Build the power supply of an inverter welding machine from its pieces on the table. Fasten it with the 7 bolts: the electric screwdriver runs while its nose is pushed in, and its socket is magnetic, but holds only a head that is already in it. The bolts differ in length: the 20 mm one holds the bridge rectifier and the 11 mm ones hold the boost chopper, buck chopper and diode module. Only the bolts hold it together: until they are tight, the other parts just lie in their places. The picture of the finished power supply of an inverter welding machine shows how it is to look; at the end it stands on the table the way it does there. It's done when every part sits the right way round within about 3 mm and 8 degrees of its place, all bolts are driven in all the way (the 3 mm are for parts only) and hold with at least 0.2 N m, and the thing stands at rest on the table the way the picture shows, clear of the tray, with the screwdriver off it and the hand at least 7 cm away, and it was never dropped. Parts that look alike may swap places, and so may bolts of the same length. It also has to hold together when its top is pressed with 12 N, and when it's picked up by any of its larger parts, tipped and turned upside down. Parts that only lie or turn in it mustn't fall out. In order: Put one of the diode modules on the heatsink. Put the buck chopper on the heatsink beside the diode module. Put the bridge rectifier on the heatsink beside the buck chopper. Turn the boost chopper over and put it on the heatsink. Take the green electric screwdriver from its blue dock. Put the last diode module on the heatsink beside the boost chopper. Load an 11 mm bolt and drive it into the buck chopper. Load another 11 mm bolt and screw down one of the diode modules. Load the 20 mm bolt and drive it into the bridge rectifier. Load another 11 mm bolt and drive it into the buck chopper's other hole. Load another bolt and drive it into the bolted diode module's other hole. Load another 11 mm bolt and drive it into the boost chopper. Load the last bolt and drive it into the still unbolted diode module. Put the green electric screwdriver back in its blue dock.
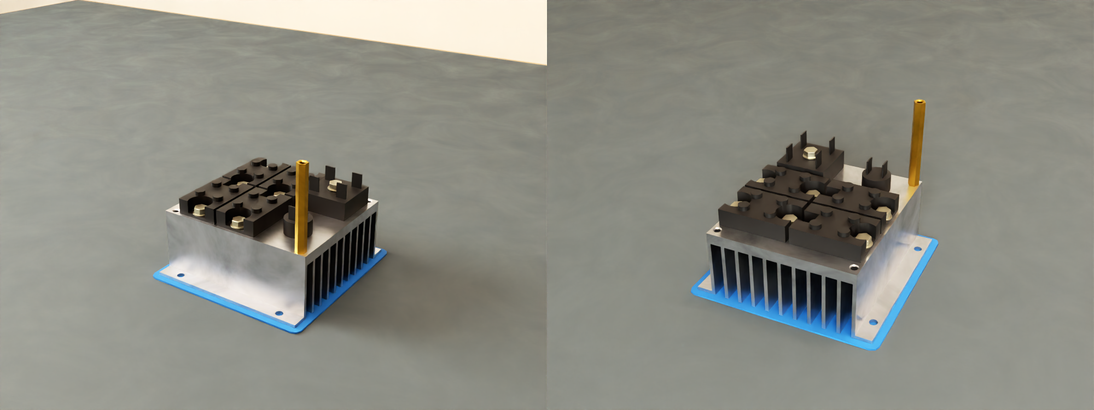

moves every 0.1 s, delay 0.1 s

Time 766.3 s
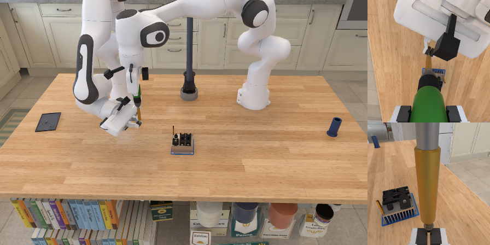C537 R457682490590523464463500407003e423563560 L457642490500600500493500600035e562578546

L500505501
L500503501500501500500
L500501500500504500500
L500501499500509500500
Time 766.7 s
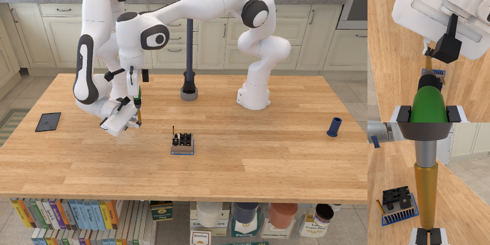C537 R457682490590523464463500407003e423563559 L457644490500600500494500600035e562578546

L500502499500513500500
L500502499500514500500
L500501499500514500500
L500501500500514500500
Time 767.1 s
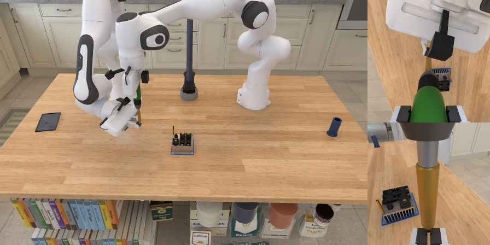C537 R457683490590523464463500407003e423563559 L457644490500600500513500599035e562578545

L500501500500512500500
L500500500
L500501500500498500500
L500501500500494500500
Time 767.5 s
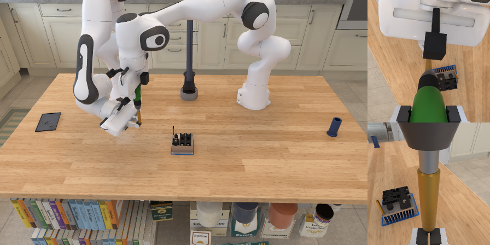C537 R457682490590523464463500407003e423563559 L457645490500600500524500597035e563578545

L500501500500494500500
L500501500500496500500
hold
hold
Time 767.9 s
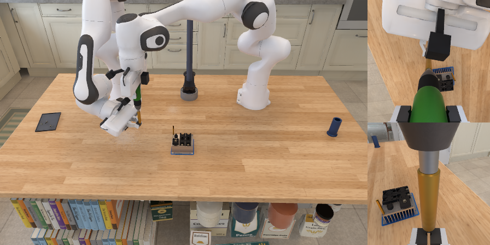C537 R457683490590523464463500407003e423563559 L457645490500600500518500598035e562578545

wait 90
R500499500500500500514
R500499500500500500510
hold
hold
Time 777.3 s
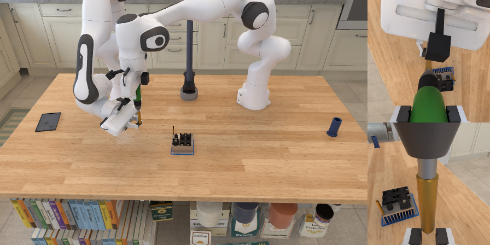C537 R457682490590523464463500407017e423563560 L457646490500600500518499598035e562578545

hold
hold
hold
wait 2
R498500501 L500497500
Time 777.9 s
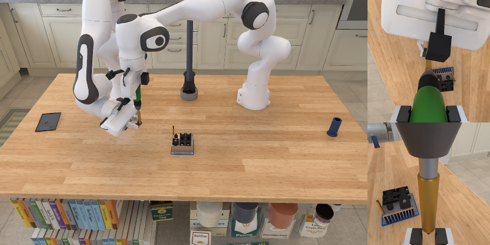C537 R457682490590523464463500407013e423563560 L457645490500600500518500598035e562578545

R494500503 L501494500
R487499505498499501500 L507495501
R481498507495498502500 L514500502
R477499509489497505500 L525508503
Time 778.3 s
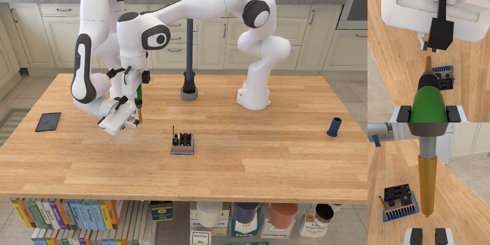C537 R452682492590523464464496407013e421562561 L459644490500600500518500598035e565576546

R475501510482495507500 L535515505
R474503510476494510500e495501498 L541519506
R475505510473493512500 L543521507
R476505510471491513500 L544521506
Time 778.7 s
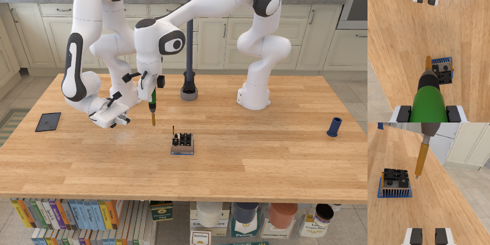C537 R442683496590524464472467410013e419562561 L473651492500600500518500598035e572570551

R476505510471491513500 L543522506
R476506510471491513500 L542522507
R476507509472491514500 L540523508
R475507508472491514500 L534522506
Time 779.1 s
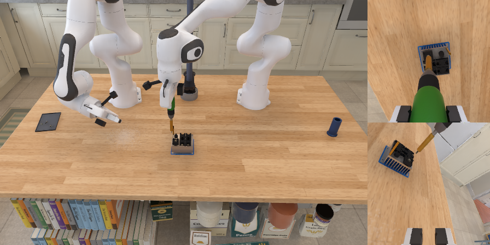C537 R431686501589527464497424435013e415563560 L493662495500600500518500598035e581562561

R474508508472490515500 L525521504
R474508509473489516500 L515517502
R473507508473489516500 L506513502
R473506508473489516500 L501507501
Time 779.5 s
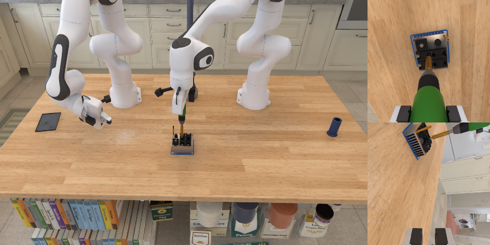C537 R420689504588534465525407473013e413563559 L501670496500600500518500598035e582562562

R472506509474489516500 L500502500
R471506510475487517500
R470506510476487517500
R471506510476486518500
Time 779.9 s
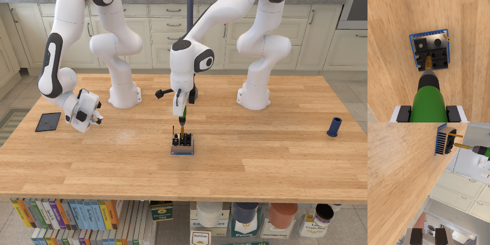C537 R407691509584542466549414515013e410563559 L501671496500600500518500598035e582562561

R470507511477485519500
R469508512478484519500
R469509513479484520500e498500501
R469510513481483521500
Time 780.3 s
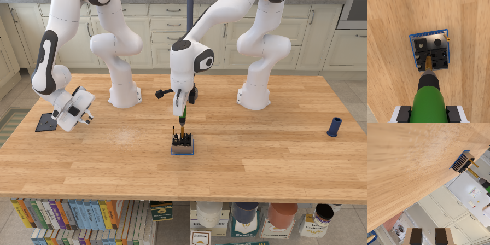C537 R394694514578555469562443554013e408563561 L501671496500600500518500598035e582562561

R468510512483482521500
R465510512485481522500
R463510513486480523500
R460509514488479524500
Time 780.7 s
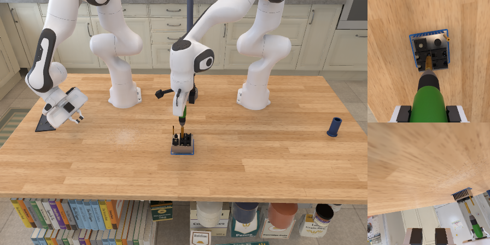C537 R382698519567569473557474578013e407563562 L501671496500600500518500598035e582562561

R457509515491479524500
R455509516495480525500
R453511516498480526500
R452512516501481528500
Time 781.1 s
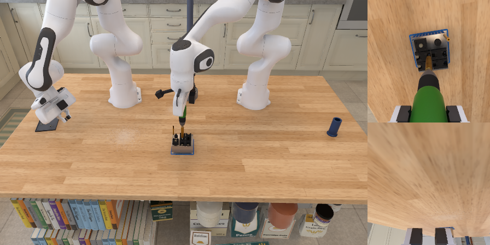C537 R361703527543589483530503595013e406563562 L501671496500600500518500598035e582562561

R451514518504483529500e505509479
R456515517506486527500
R462515515507490523500
R472515510506494517500
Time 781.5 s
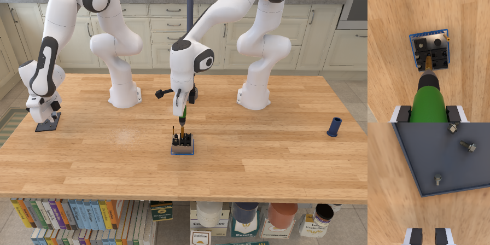C537 R344708533514599494509504600013e407566555 L501671496500600500518500598035e582562561

R483515506504498511500
R493511503502500506500
hold
hold
